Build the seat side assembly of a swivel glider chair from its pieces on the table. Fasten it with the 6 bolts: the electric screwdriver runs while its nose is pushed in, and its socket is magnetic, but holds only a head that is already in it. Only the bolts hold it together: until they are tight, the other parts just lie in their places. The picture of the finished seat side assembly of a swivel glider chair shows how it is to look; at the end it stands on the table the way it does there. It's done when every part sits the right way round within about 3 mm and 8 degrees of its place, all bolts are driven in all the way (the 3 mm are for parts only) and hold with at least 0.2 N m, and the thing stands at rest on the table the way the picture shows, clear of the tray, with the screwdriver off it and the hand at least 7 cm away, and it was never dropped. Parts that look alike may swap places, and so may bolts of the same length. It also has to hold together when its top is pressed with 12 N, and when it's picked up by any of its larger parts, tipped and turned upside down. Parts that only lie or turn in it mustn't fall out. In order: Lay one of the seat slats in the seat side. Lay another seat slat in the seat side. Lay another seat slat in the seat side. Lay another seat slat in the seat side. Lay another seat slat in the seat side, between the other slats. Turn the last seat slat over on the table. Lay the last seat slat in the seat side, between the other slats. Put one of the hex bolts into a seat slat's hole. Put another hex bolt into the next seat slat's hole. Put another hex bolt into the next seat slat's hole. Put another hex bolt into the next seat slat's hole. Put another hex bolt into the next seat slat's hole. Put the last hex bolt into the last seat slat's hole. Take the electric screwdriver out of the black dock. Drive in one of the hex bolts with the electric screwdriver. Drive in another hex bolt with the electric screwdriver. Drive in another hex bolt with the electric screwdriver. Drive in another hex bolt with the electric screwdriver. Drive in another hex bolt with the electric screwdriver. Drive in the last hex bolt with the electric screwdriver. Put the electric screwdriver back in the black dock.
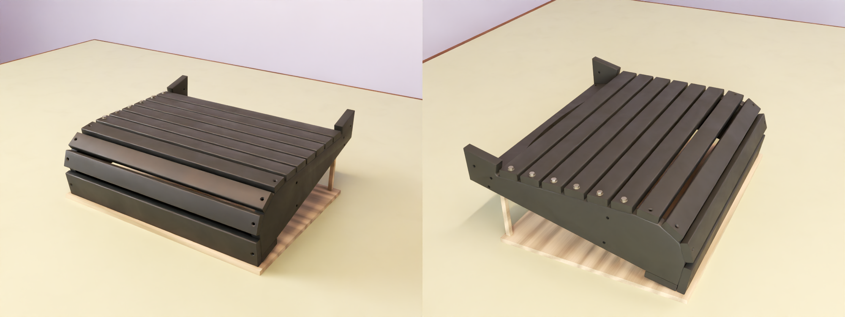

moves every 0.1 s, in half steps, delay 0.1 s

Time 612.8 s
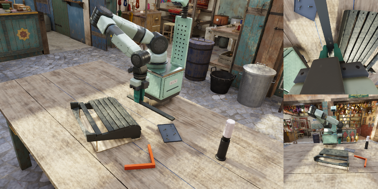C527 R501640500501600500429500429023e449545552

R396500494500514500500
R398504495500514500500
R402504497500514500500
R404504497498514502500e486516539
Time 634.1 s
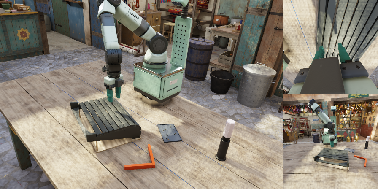C527 R473640502500600499439499421048e459525561

R597498483502472498500
R599498481500472500500
R593500477500472500500
R595500477500472498500e525508443
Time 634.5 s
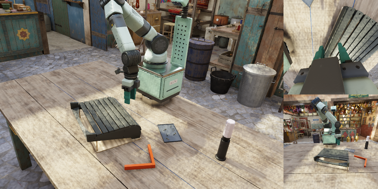C527 R494639498499600499457499410048e464524550

R597500477500472498500
R595504479500472500500
R595514481500472500500
R591524483500474500500e536530428
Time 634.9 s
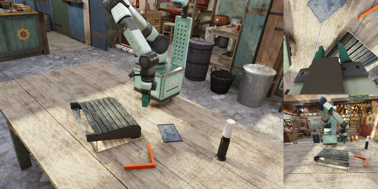C527 R515640493500600500477500403048e471525536

R589536483500476500500
R587548483500476498500
R581560484500476498500
R575566482500478500500
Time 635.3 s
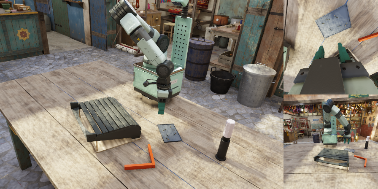C527 R534649489500600500496500400048e480533520

R573566484498480500500e552564431
R569562488498482500500
R558554491500484500500
R546542492500486500500
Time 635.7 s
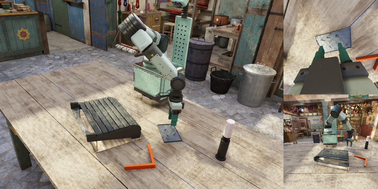C527 R550663486500600500511500401048e492547504

R532528494500490498500
R520516497
R508506500498498500500
R502500500
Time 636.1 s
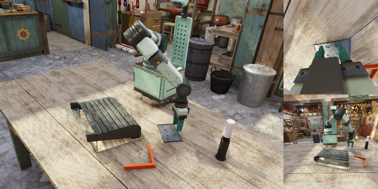C527 R556669485500600500517500401048e498554499

R500500500500500500500
hold
hold
hold
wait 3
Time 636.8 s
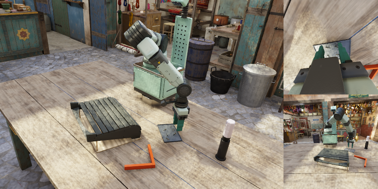C527 R556669485500600500517500401048e499553499

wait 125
R500494498500502500480
R498482496500508500500
R496476494500520500500
R490484493500536500500e488490509
R483496491500554500500
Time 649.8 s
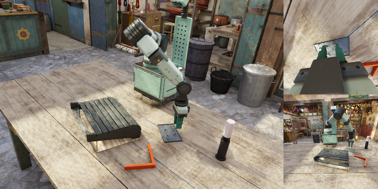C527 R555666484500600500510500400028e498551500

R479504487500570500500
R475506485500580500500
R475506483500582500500e488500505
R475508483500582500500
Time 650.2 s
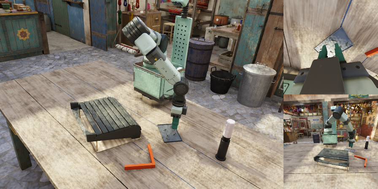C527 R551666482500600500461500408028e496550501

R475510483500584500500
R477510483500582500500
R479510485500576500500e494504500
R481512487500568500500
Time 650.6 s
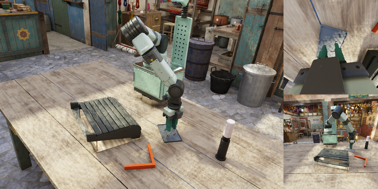C527 R546668478500600500414500448028e495550502

R483512489500558500500
R490510493500544500500
R494514496500524500500
R498516498500510500500
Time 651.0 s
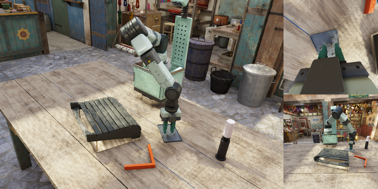C527 R542670476500600500401500489028e495550502

R500510500
hold
hold
hold
hold
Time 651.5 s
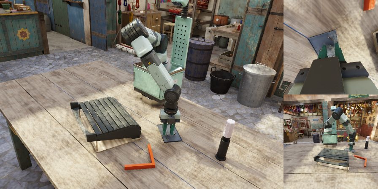C527 R542672476500600500400500494028e495552501

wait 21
R500502500500500500485
R498506500500498500500
R498508500500496500500
R498508500
R500510500500498500500
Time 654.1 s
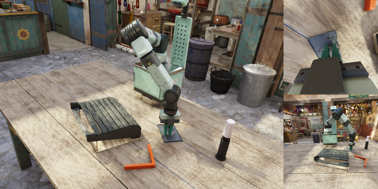C527 R542673476500600500400500492013e495553501

R500510502
R500508502
R500506502
R502506500e496508498
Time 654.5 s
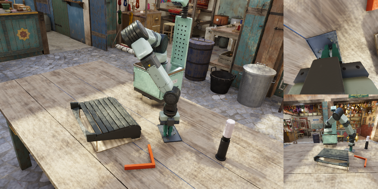C527 R542675476500600500400500491013e495554500

R500506500
R500506500
R500504500
R500500500
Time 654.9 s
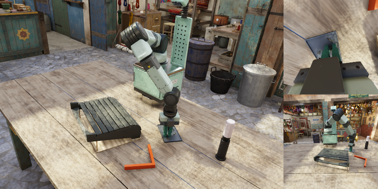C527 R542676476500600500400500492013e495555500

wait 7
R500500500500500500494
hold
hold
hold
hold
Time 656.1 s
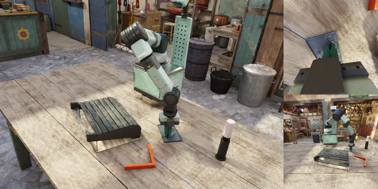C527 R542676476500600500400500492007e495555500

R500500500500500500497
hold
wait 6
R500496500500498500500
R500486500500494500500
